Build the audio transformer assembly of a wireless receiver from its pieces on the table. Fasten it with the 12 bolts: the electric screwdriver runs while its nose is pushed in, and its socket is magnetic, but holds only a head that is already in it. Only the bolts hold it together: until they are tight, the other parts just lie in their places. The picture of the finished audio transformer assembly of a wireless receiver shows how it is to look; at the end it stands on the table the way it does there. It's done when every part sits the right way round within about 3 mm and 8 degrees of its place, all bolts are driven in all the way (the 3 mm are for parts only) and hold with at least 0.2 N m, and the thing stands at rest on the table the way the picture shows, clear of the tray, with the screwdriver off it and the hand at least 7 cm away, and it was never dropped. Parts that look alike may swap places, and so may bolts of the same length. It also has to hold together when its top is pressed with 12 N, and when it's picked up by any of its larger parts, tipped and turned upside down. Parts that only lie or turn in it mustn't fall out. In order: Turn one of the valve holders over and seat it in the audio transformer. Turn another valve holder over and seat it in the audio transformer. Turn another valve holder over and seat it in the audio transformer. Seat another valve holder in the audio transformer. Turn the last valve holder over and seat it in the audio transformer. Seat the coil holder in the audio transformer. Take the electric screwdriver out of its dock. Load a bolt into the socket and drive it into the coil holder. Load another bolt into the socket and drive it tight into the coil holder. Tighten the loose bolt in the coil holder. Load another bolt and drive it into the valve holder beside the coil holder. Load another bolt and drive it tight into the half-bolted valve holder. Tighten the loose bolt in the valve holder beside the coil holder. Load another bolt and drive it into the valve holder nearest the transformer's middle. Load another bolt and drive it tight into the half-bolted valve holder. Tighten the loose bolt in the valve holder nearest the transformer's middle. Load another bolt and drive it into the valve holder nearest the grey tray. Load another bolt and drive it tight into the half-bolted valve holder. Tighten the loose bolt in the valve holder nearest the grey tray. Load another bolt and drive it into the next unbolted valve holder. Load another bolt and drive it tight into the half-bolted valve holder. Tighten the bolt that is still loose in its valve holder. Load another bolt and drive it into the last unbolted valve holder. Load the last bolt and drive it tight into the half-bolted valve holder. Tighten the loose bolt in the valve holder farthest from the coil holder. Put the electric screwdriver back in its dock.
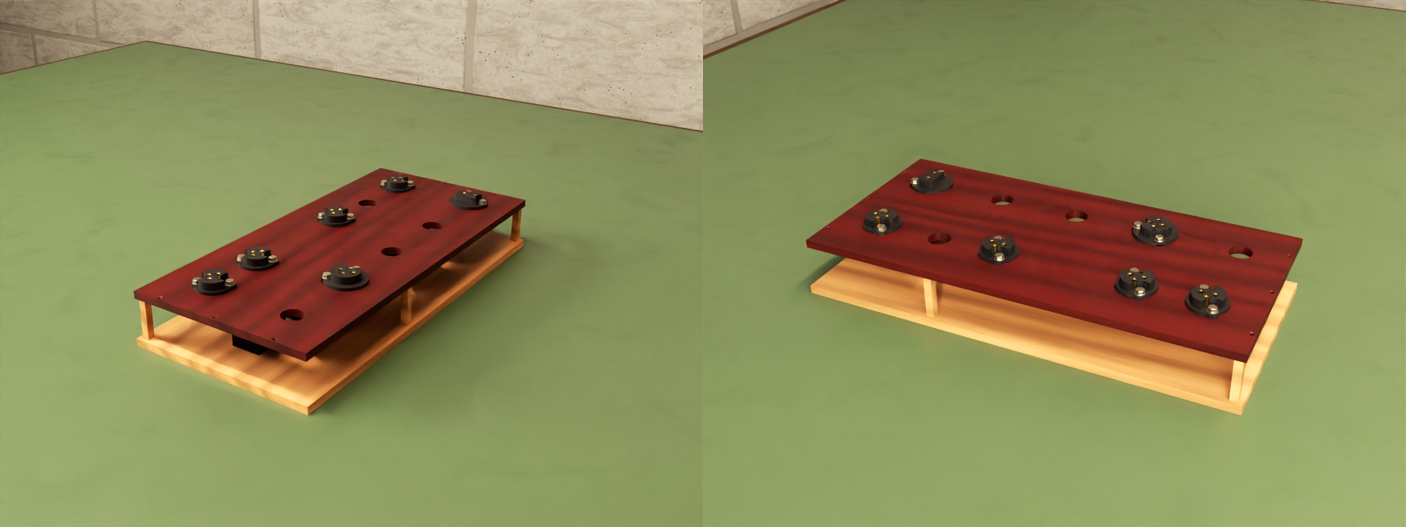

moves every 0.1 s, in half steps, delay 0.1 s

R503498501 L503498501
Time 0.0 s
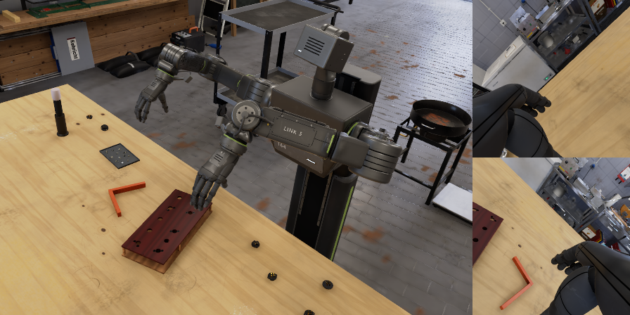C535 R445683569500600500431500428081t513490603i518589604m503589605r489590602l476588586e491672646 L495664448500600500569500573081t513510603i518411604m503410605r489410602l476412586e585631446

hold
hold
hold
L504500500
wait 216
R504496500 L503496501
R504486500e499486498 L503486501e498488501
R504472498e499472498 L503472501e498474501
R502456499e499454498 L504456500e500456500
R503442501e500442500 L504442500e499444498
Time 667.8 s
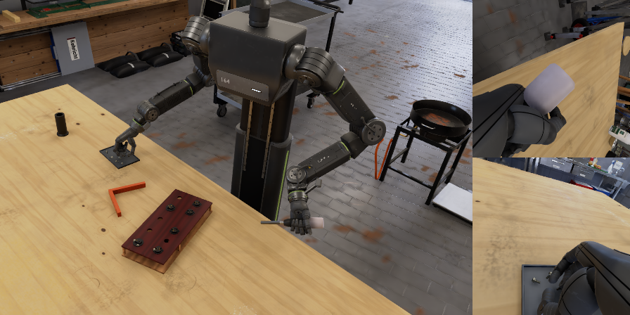C535 R409752602507593463402500481002t514529590i515551592m506536563r492534556l482533550e485685666 L568734491478488403462410520000t529447586i516470559m505471559r493475555l482475553e623681565

R487514471500506500500e489522474
R488518472500506500500 Lt499497499
R491518482 Li501491488
R494518492
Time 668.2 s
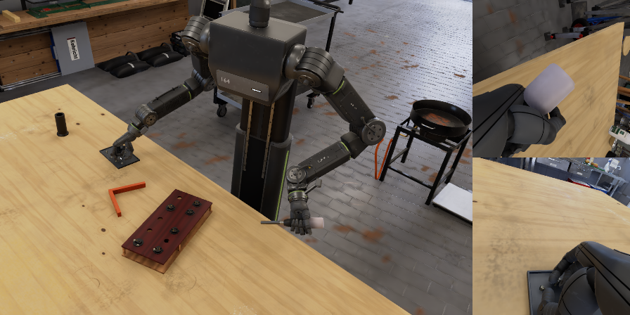C535 R407755598506593463401500485002t514529590i515551592m506536563r492534556l482533550e483689662 L568734491478488403462410520000t529447586i516470559m505471559r493475555l482475553e623681565

R497516499 Lt499497498i502491488
R500512500t500505500i501494499
R500508500
R500506500 Lt499498499
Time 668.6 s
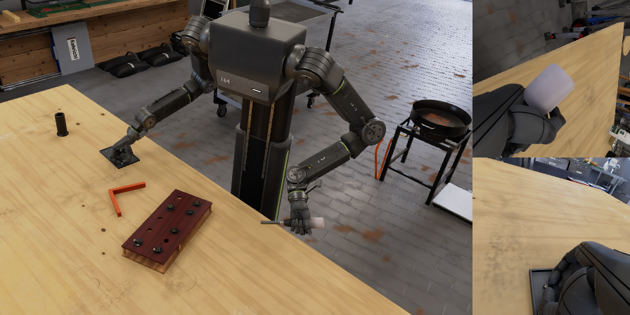C535 R407757597506593463401500485001t514529590i515550592m506536563r492534556l482533550e483690660 L568734491478488403462410520000t529446586i517470559m505471559r493475555l482475553e623681565

R498504501t500503500i500496500
Rt500503500i500497500 Lr498490489l500492484
Rt500499500i500499500 Lt499499499
Rt500500499i500499499m500500499r500500499l500500499
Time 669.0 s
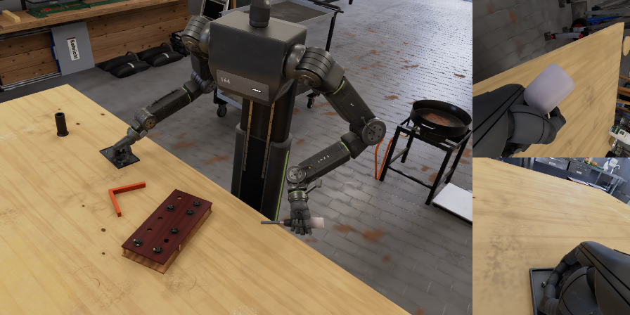C535 R407757597506593463401500485000t515533591i516544592m506536563r492534556l482533550e483690660 L568734491478488403462410520000t529447586i517470559m505471559r492475555l482475553e623681565

Rm500500498r500500498l500501498
Rt500501499i500498499r500500497
Rm500500498
R500502500m500500498l501500499
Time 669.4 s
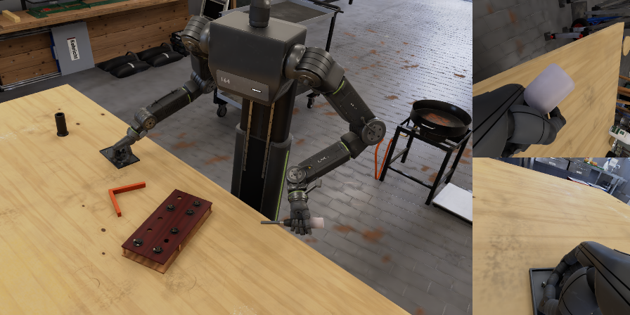C535 R407758597506593463401500485000t515533590i516544591m506536561r492534553l482533548e483690660 L568734491478488403462410520000t529447586i517470559m505471559r492475556l482475553e623681565

hold
hold
hold
hold
Lr499490488
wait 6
Ll500491485
hold
R501498502 Lr499490488
R501494502
R500490500t500502500
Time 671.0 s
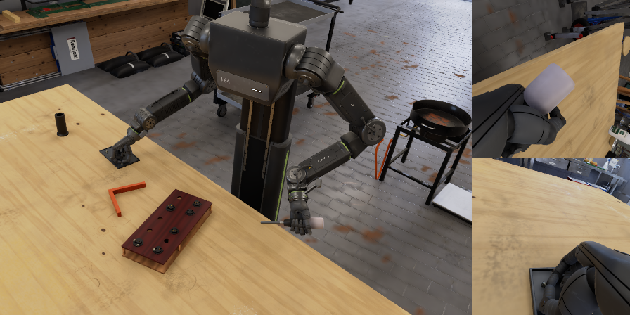C535 R407758597506593463401500485000t515533590i516544591m506536559r492534553l482533547e483690660 L568734491478488403462410520000t529447586i517470559m505471559r492475555l482475553e623681565

R499486498
R500480500
R500476500
R502476499
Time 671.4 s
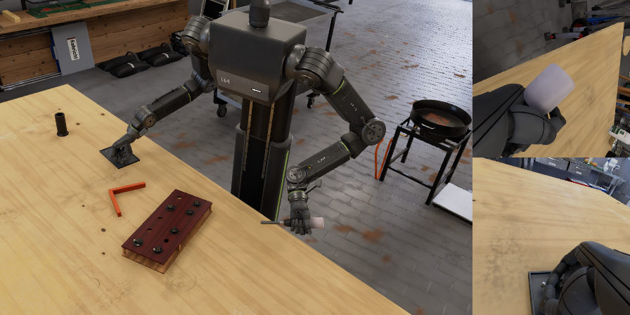C535 R407755597506593463401500485000t515533590i516544592m506536559r492534553l482533547e483690660 L568734491478488403462410520000t529447586i517470559m505471559r493475555l482475553e623681565

R501480497
R500488500
hold
hold
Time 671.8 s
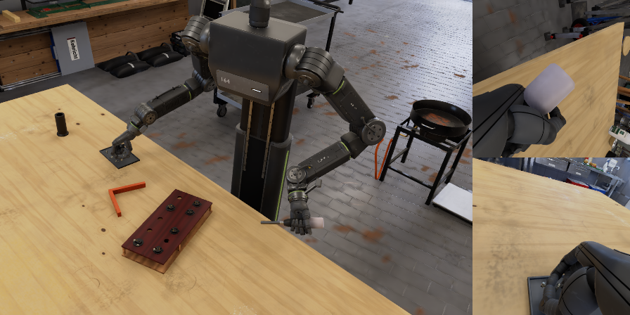C535 R407752597506593463401500485000t515533591i516544592m506536559r492534553l482533547e484689661 L568734491478488403462410520000t529447586i517470559m505471559r493475555l482475553e623681565

Lm499492490
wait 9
Lm500491490
Li501490489
hold
hold
hold
hold
hold
hold
Lm500492490
hold
Li501491488
hold
hold
hold
R504498495r500500499e496498505 L498500501
R514498484498496496500m499500499 L496502502
R531494468496492493500l500500499 L493508504l499492485
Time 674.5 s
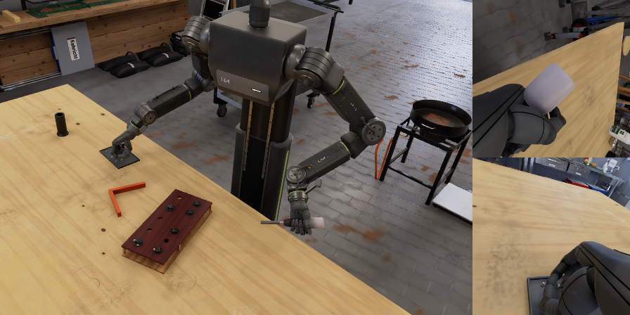C535 R407752597506593463401500485000t515533591i516544592m506536559r492534553l482533547e484689662 L568734491478488403462410520000t529447586i516470559m505471559r493475555l482475553e623681565

R550488448494488488500 L488514504
R565482430492484484500e494496505 L487520505
R580478419491480482500r500501500 L485522506
R587476415490480480500 L485522506
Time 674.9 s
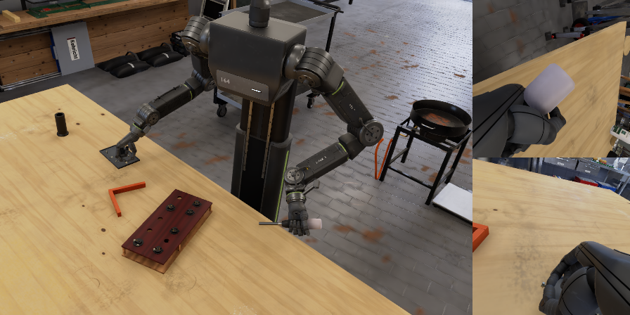C535 R413751591511591461402504481000t515533591i516544592m505536558r492534552l482533547e483689662 L567735492478488403462410520000t529447586i516470559m505471559r493475555l482476553e622683566

R591476410488478481500e495508491 L485522506
R593476410488478481500 L487518505
R595476413489476483500 L488514504l500491485
R596476415492476484500 L490510503
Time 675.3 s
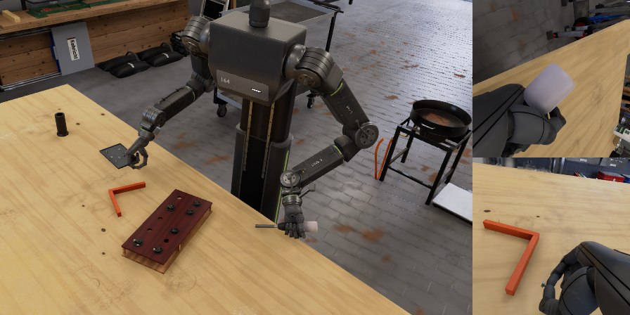C535 R430746575527587458406513468000t515533591i516544592m505536558r492535552l482533547e483690661 L564740493478488403462410520000t529447586i516470559m505471559r493475555l482476553e618686566

R597474417493474486500e488518477 L492506502
R597470417495472489500e476516479 L494504501
R598468420494470492500 L495502503
R598470425494470492500 L495502503
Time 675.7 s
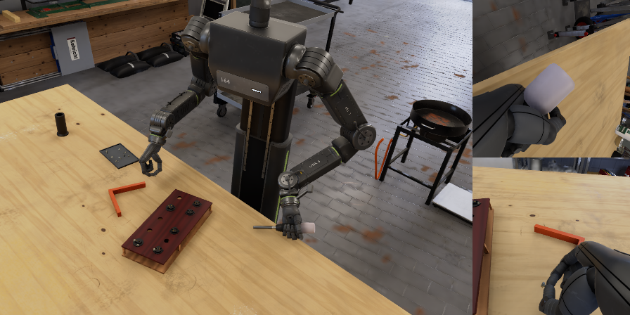C535 R447742560539583460413519454000t515533591i516544592m505536558r492535552l482533547e482693656 L563741493478488403462410520000t529447586i516470559m505471559r493475555l482475553e617687567

R600474428494470492500 L495502503l500491485
R601476430495470494500e478524462 L495504503
R604482431496470497500e475524456 L495504503
R608490434496468502500e473524451 L495504503
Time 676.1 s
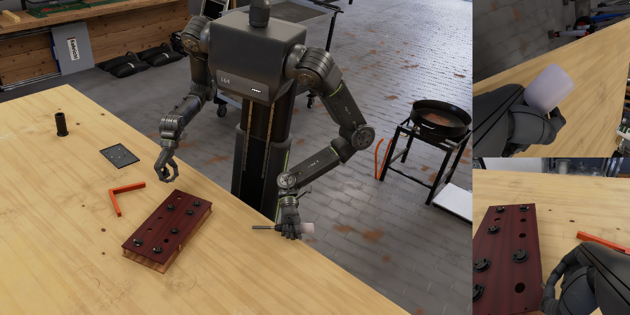C535 R462738549548580464422520441000t515533591i516544592m505536558r492535552l482533547e481696650 L562742494478488403462410520000t529447586i516470559m505471559r493475555l482475553e616688567

R610496434497466504500e479524446 L494502501
R616500436497464508500e478524439 L494504501
R617504438498464510500e476524431 L494504501
R615508439497464511500e466524425 L494504501
